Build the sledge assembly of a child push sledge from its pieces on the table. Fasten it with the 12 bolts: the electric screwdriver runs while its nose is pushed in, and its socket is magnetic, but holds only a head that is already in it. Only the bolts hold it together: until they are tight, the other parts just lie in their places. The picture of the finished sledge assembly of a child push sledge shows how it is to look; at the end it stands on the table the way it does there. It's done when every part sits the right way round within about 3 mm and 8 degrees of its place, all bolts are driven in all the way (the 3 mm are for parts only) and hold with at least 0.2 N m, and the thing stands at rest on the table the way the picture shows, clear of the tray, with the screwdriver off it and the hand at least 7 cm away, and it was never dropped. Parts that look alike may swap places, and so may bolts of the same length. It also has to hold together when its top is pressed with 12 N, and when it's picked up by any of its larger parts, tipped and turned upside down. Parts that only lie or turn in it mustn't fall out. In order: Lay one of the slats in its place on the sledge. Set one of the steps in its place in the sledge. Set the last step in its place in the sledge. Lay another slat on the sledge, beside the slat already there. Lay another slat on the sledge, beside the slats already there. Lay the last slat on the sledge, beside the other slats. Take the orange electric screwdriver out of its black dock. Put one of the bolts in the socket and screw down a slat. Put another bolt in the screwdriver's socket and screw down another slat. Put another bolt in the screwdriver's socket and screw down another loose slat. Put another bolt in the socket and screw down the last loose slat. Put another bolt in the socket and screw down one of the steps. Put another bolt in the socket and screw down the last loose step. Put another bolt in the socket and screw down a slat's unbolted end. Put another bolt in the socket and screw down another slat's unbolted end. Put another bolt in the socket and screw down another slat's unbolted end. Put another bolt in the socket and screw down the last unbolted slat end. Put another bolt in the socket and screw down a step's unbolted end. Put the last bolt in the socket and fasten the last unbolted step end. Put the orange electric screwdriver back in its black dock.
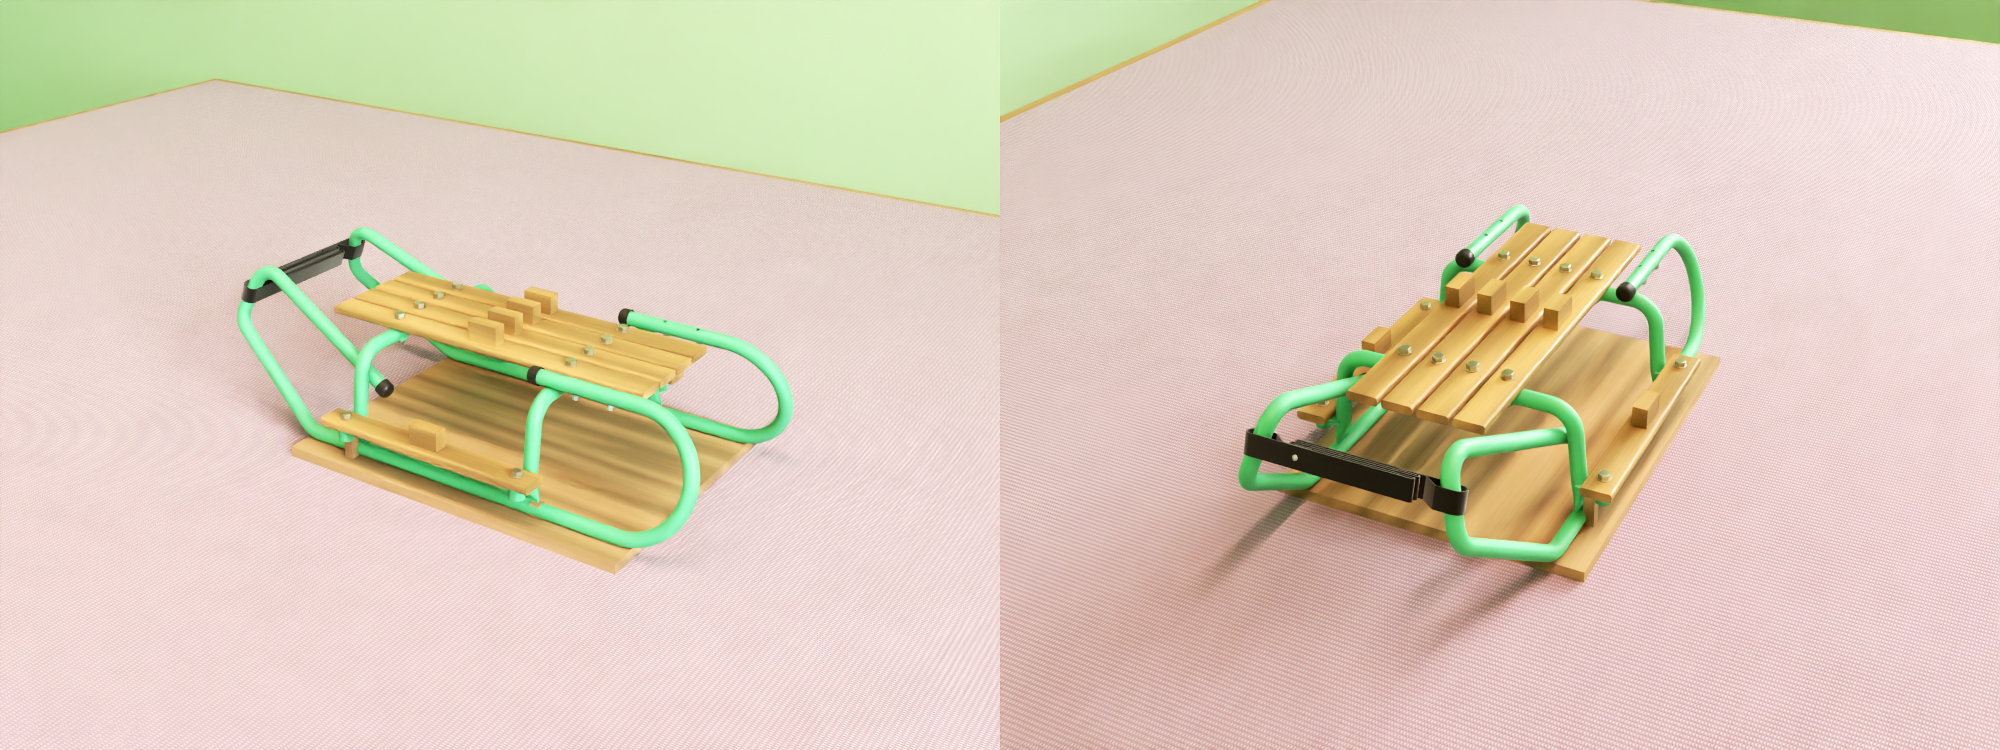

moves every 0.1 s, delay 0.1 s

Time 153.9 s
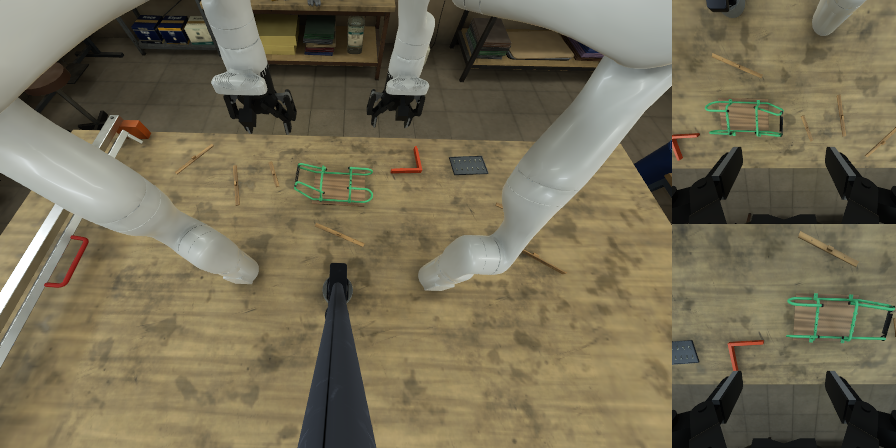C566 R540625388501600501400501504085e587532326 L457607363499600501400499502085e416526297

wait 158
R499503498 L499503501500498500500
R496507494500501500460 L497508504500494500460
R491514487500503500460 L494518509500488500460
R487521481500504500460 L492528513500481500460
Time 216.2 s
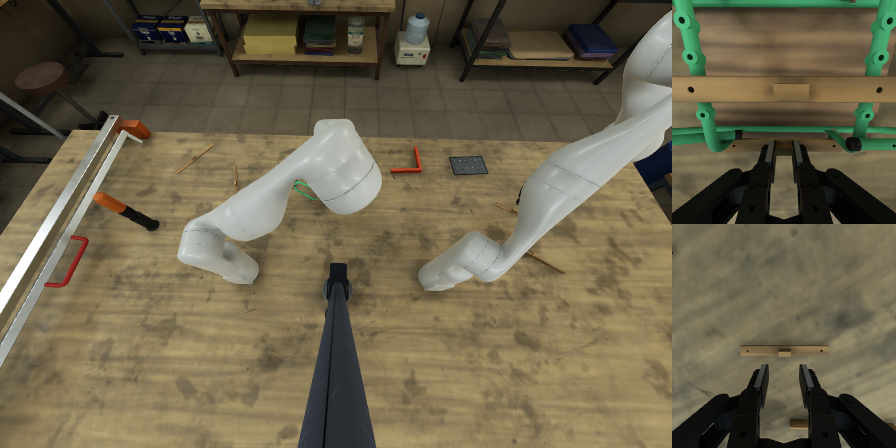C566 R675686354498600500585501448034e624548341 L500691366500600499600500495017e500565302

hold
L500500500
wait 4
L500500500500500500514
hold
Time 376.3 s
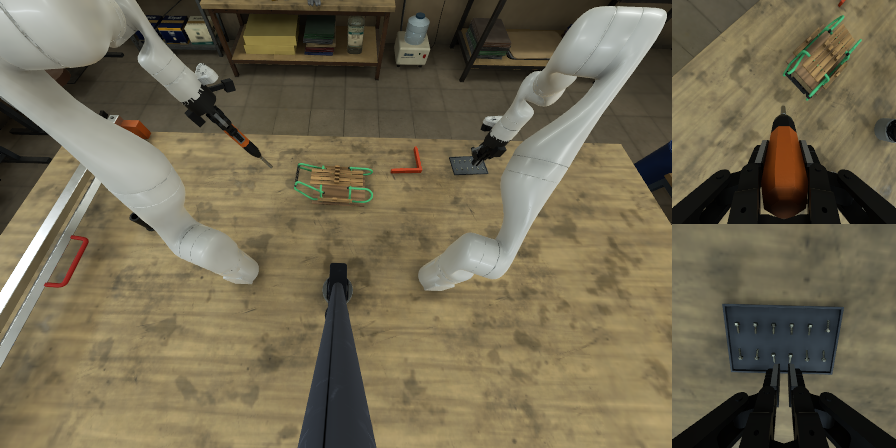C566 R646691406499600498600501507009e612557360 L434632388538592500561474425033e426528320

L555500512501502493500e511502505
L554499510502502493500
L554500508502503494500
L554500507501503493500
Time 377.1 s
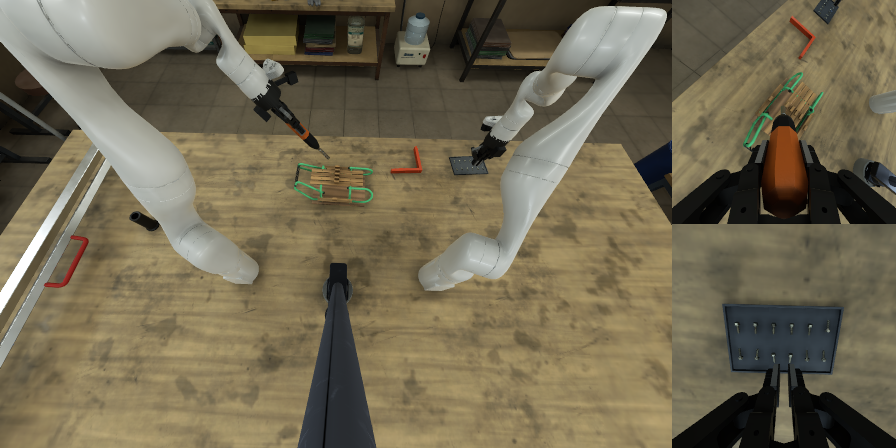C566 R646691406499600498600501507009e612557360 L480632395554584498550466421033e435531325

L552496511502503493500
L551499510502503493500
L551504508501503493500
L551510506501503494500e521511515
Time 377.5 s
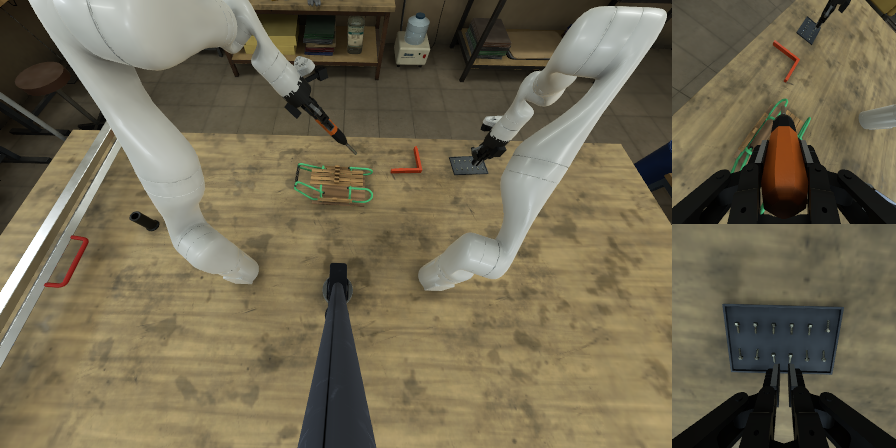C566 R646691406499600498600501507009e612557360 L502633398561579496543462418033e442534331

L550515502501502494500
L548517499501502494500
L540516497501502494500
L531513498501502495500
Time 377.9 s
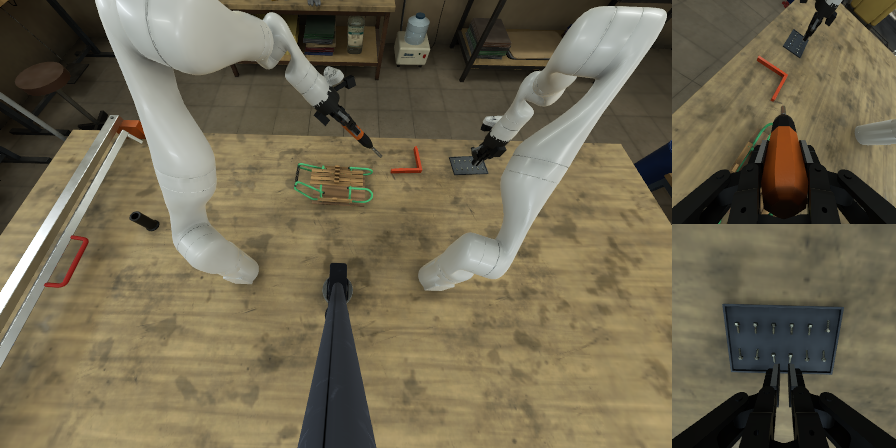C566 R646691406499600498600501507009e612557360 L521640397567574494537460416033e451539337

L522509499
L514505500501501498500
L506501500
hold
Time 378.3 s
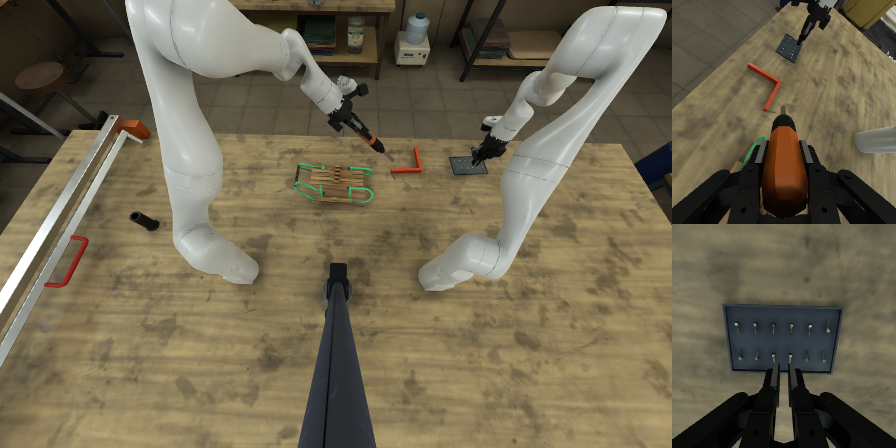C566 R646691406499600498600501507009e612557360 L526643397568573494536460416033e454541339

L499498500
hold
hold
L500498500500500499500
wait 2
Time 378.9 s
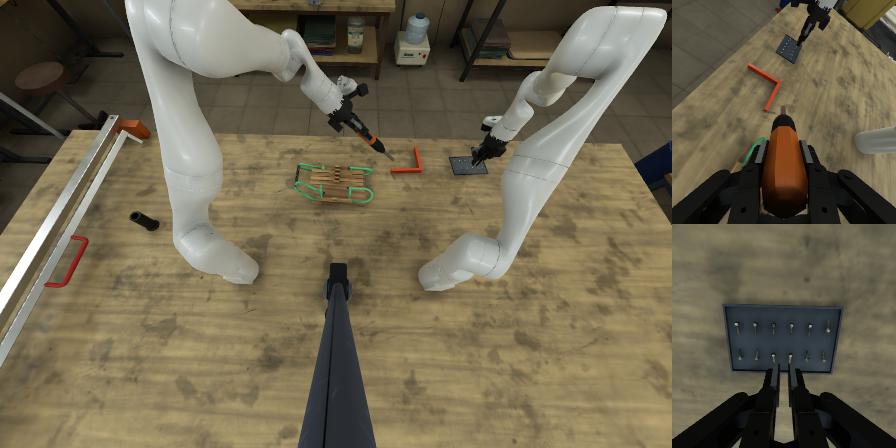C566 R646691406499600498600502507009e612557360 L526642396568573494536460416033e453541339

hold
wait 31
R501501502
R502503504
R503506508
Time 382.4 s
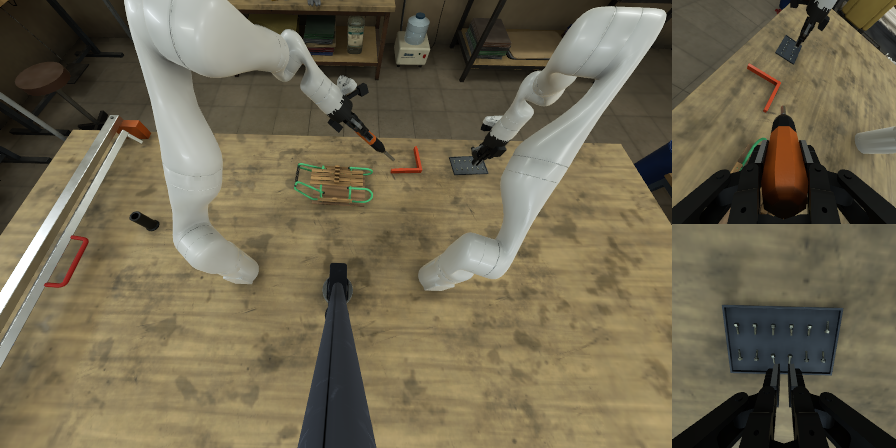C566 R646691407499600498600501507009e612558361 L526642396568573494536460416033e453541339

R503508512500499500500
R502509514
R502509514
R501510510
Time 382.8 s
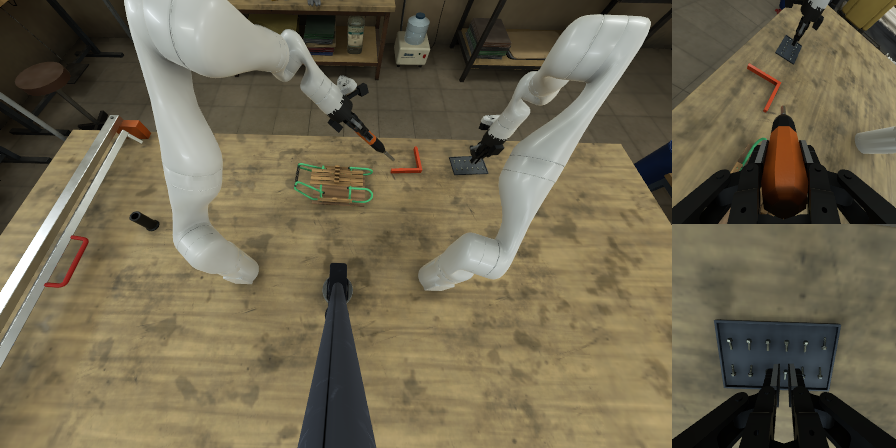C566 R647695412499600498600502508009e613563365 L526642396568573494536460416033e453541339

R500510506
R500508503
R500506501
R501504501
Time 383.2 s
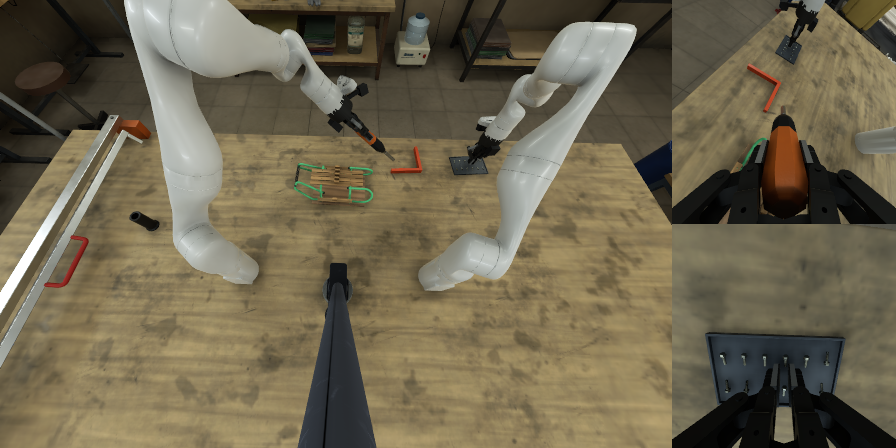C566 R647698414499600498600501508009e614565367 L526642396568573494536460416033e453541339

R500504500
R500502500
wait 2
R500500500500499500491
hold
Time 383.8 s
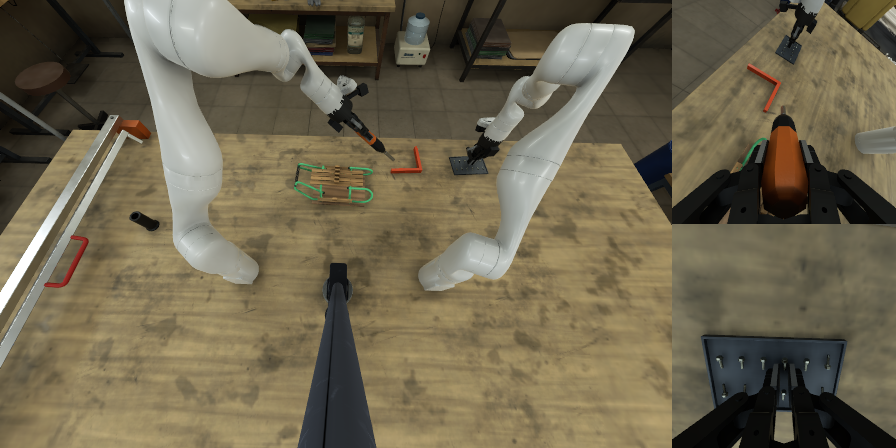C566 R648699414499600498600501508009e614566367 L526642396568573494536460416033e453541339

R500501500500500500500
hold
hold
hold
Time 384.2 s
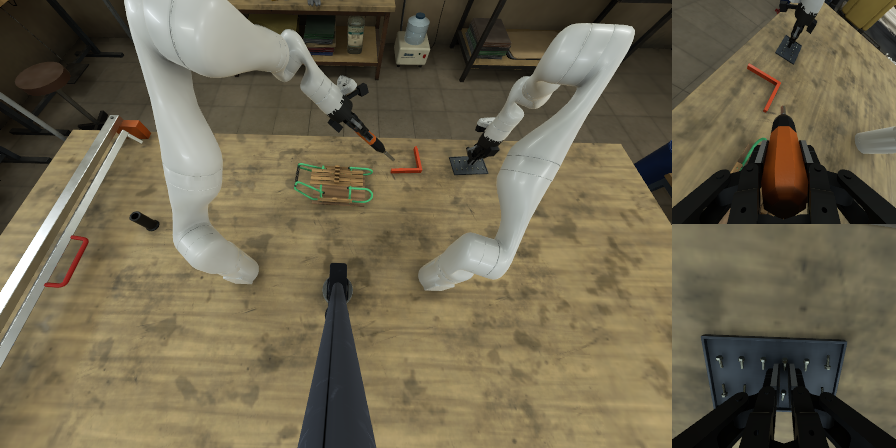C566 R648699414499600499600501508002e614566367 L526642396568573494536460416033e453541339

hold
hold
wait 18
R500499500
R500497499
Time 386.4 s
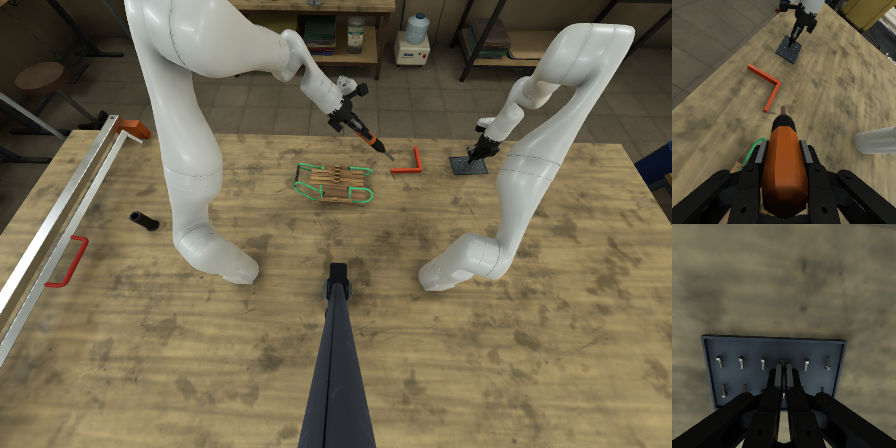C566 R647699413499600498600502508002e614566367 L526642397568573494536460416033e453541339

R496495499502497500500
R489492499505493500500
R478490497508488501500
R468489494511483502500
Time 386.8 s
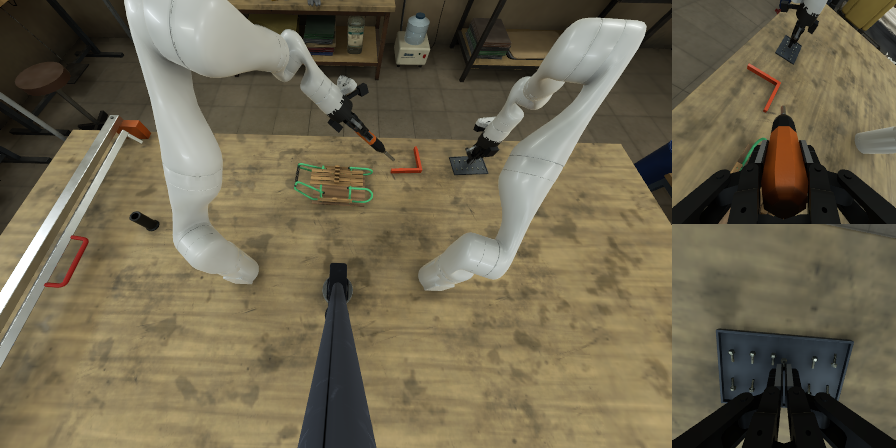C566 R641696412497600506598501521002e614560363 L526642396568573494536460416033e453541339

R462490492513481503500
R460491492513480505500e515479468
R460492492512480506500
R460493491512480507500
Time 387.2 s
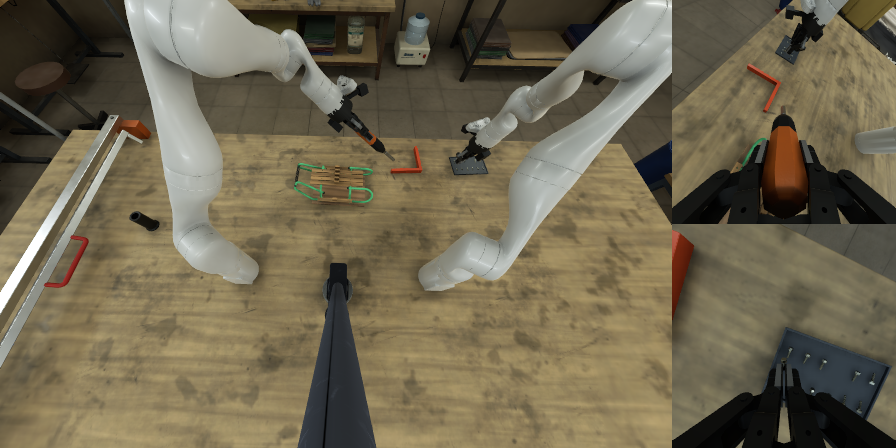C566 R624693409487597521587501549002e619551350 L526642396568573494536460416033e453541339

R460493490512480508500
R461492491511480509500
R457491492511478511500
R452491491511476512500
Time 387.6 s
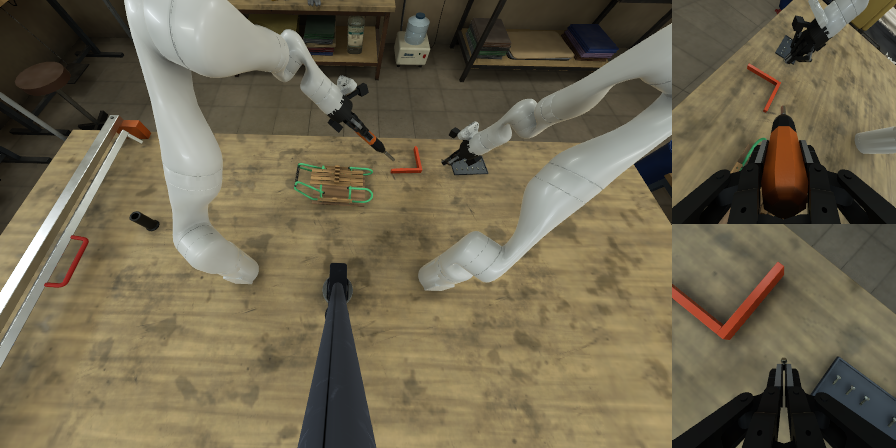C566 R609690406471591529571500570002e634552338 L526642397568573494536460416033e453541339

R448491490511475514500
R446491490509474516500
R446491489508473517500
R447491488507473518500
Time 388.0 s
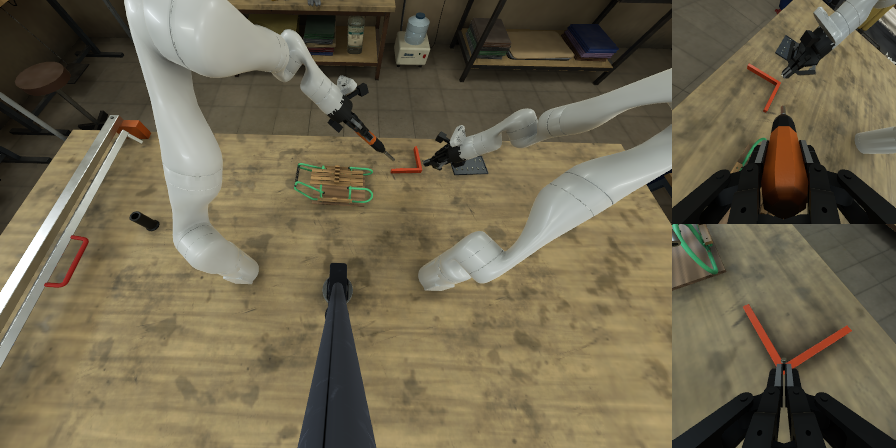C566 R585686401440577523536500593002e651563334 L526642396568573494536460416033e453541339

R450491486505475517500
R455490487503478516500
R461489490501482512500e506526522
R468489494500487509500
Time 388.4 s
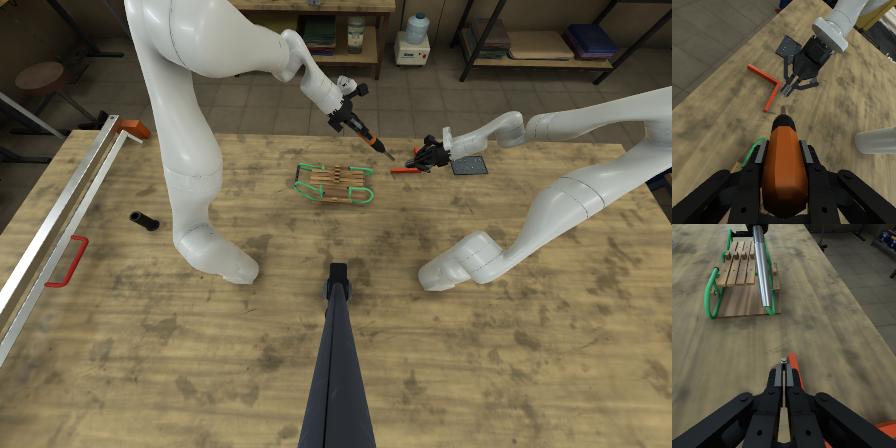C566 R568682396423563507509500600002e659578340 L526642396568573494536460416033e453541339

R478490498500493505500
R486492499
R493494500
R497496500
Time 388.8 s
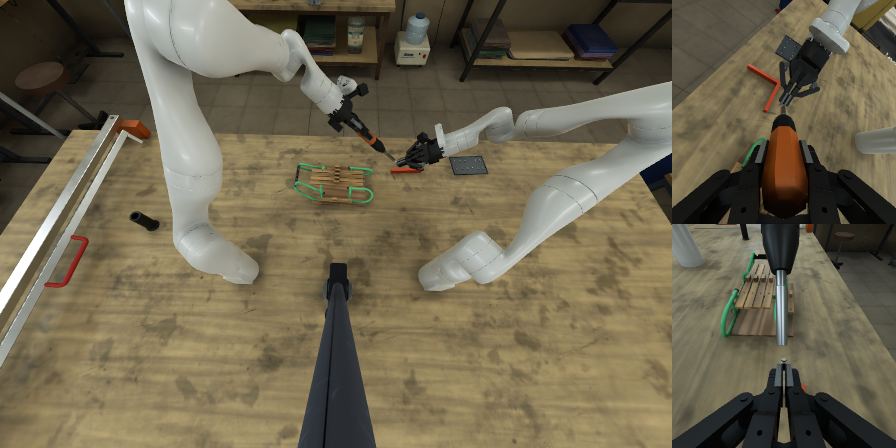C566 R561678396420560502503500600002e658579344 L526642397568573494536460416033e453541339

R500499500500500501500
R500500500
hold
hold
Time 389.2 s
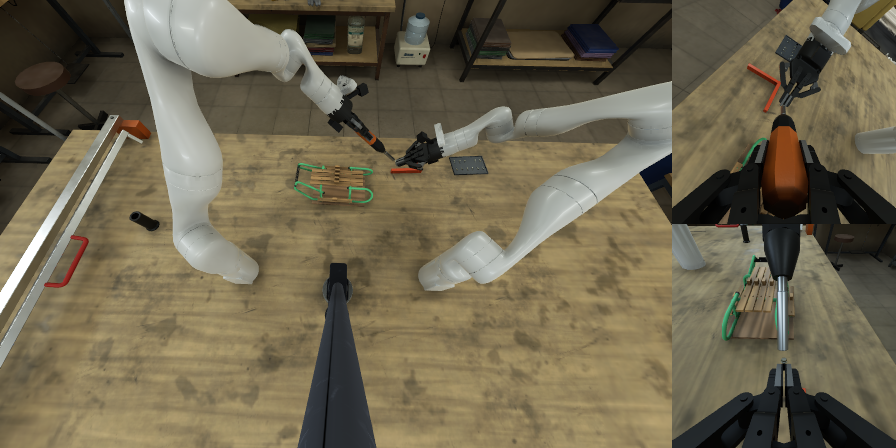C566 R561678396419559502503500600002e658579344 L526642396568573494536460416033e453541339

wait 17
R499499500
R498498499500500499500
R496496499
R496496499
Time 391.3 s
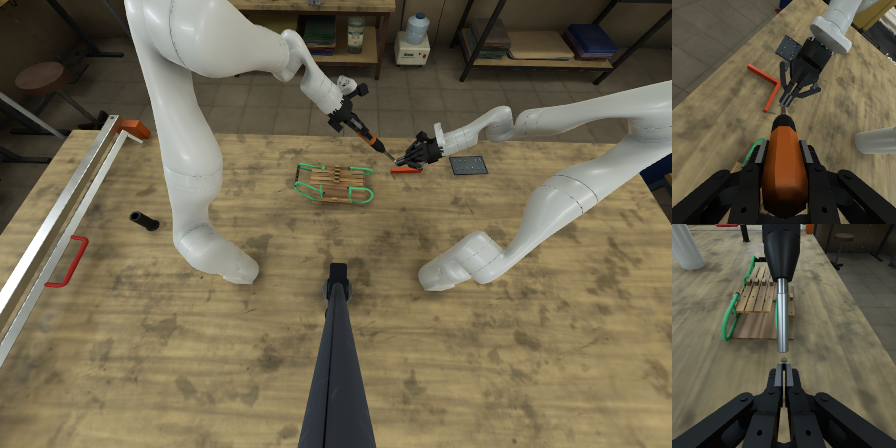C566 R561677396420560502503500600002e657578343 L526642396568573494536460416033e453541339

R497496499
R497496500
hold
R498499500
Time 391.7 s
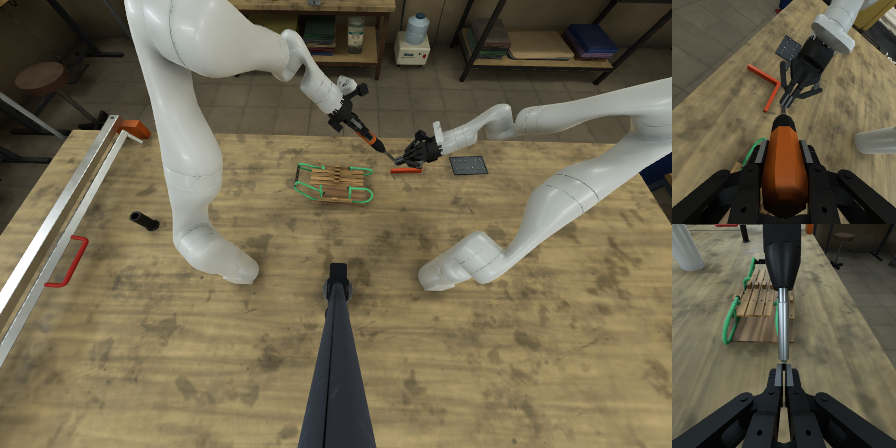C566 R559676395420560502503500600002e656576343 L526642397568573494536460416033e453541339

L500500500
R499500500500500499500
R499499500500500496500
R499498500500500491500
R499498499500500487500
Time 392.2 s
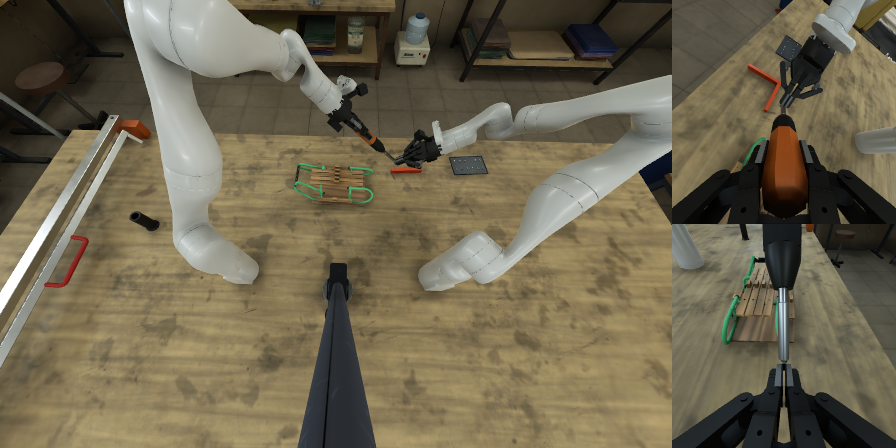C566 R559676396423563502503500600002e652571344 L526642397568573494536460416033e453541339

R499498500499500485500
R500497500499500485500
R501496500499500485500
R501496500500500488500 L501499500502502499500
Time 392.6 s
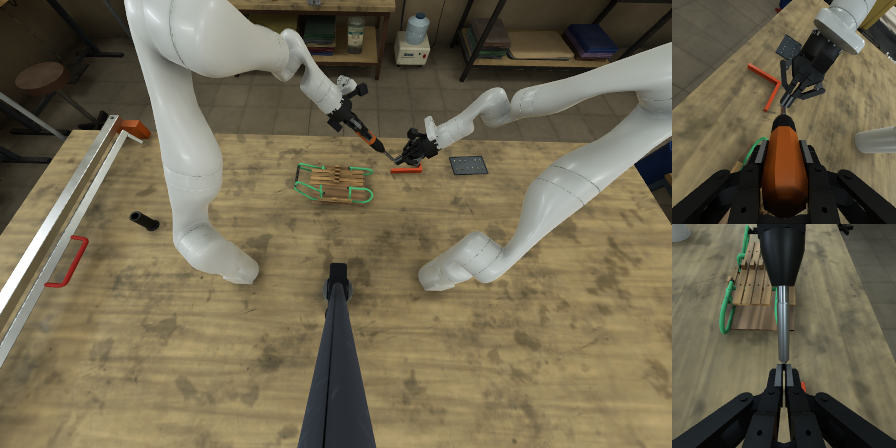C566 R560675395438579501503501600002e634556344 L526642397568573494535460416033e453541339

R500497501500500493500 L501500501508507499500
R500499500 L501500500512512499500e502500499
L501500501514513500500
L502500501514513500500
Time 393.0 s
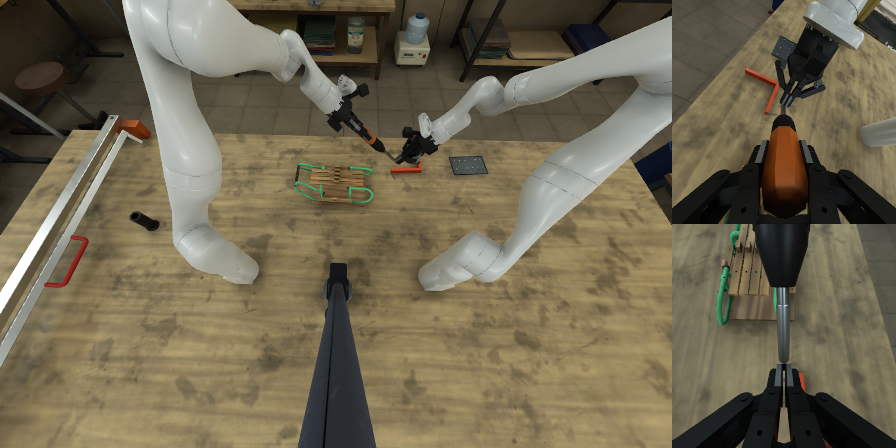C566 R560674395446584501504501600002e629552344 L526642396568573494524470408033e453541339

L501500501514514500500
L500500501514514499500
L500500500514514499500
L501500500514513499500
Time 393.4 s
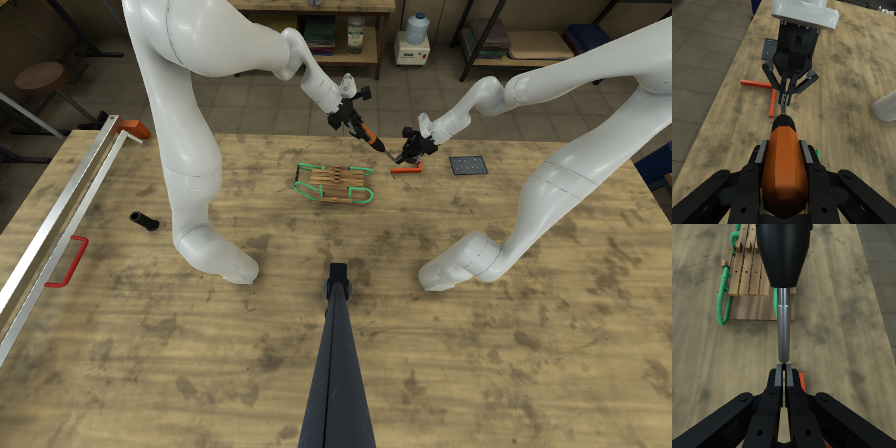C566 R560674395446584501504501600002e629552343 L526643396568573495504489401033e452540339

L501500500514513499500
L500499501514513499500
R499500500 L500499501514514499500
L501499500514514500500
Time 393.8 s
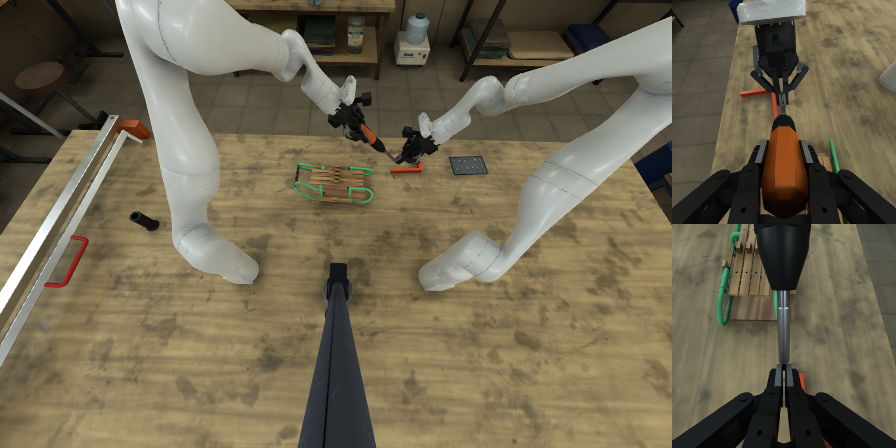C566 R560674395446584501504501600002e629552344 L526643396567574496482512402033e451540339

L501499500514513500500
L500500500514513499500
L500500500514514499500
R499499500 L500499501512512499500
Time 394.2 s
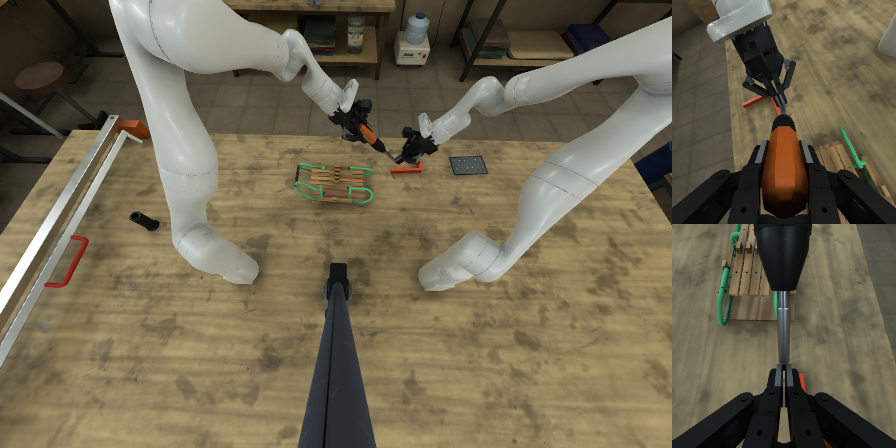C566 R560674395446584501504501600002e629552344 L525644396567574498465529411033e449539339

hold
R499498500 L500499500502501499500
hold
hold
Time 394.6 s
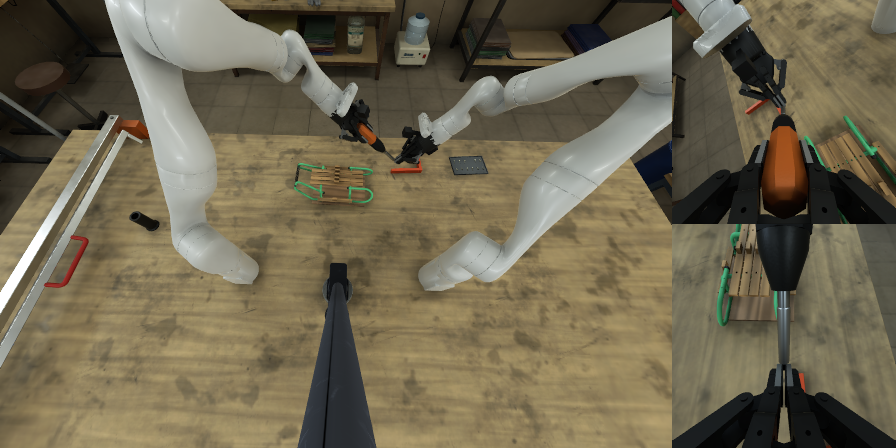C566 R560674395446584501504501600002e629552343 L525644396567574498458536417033e448539339

hold
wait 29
R499501500500499501514
R500502499500499501504
hold
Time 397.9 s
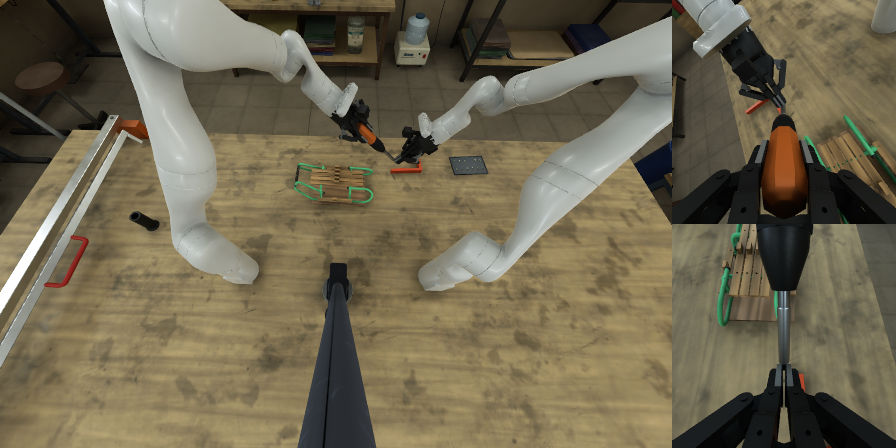C566 R560674395445584501503501600018e630553344 L525644397567574498458536417033e448539339

hold
hold
R501500501 L500498501
R502501501 L499497501
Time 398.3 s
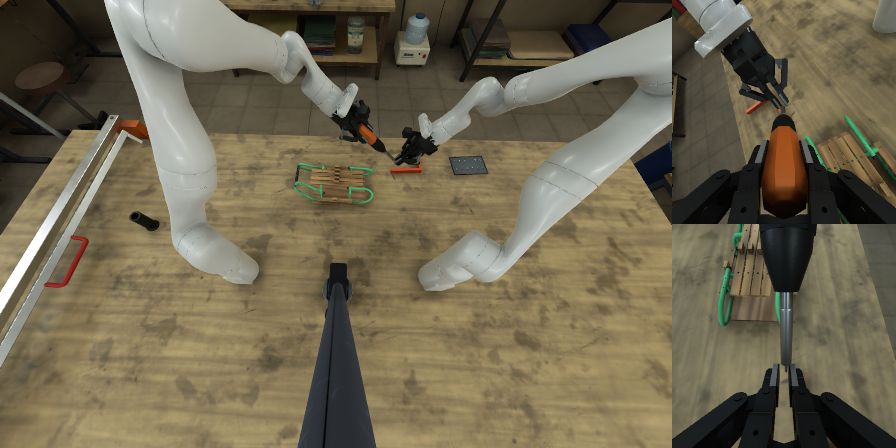C566 R560675395445583501503501600010e630553344 L526644397567574499458536417033e448539339

R503502500 L497496500
R504504499 L494493499500500500500
R504506498 L491487498501498502500
R501507497500500500496 L486482496501496506500e498490475
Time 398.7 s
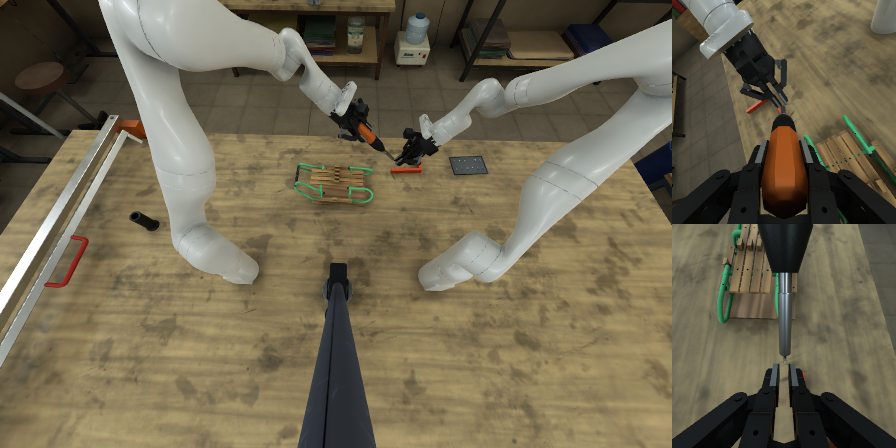C566 R561676395445583501503501600010e631554344 L523641396566575500459536416033e447538337

R493506496499500501500 L479480492501494510500e502487464
R485504494498499502500 L474481490501492513500e503488459
R477501494498498503500 L472486490500490515500e505491462
R474498494498499503500 L473492490499489516500e508495468
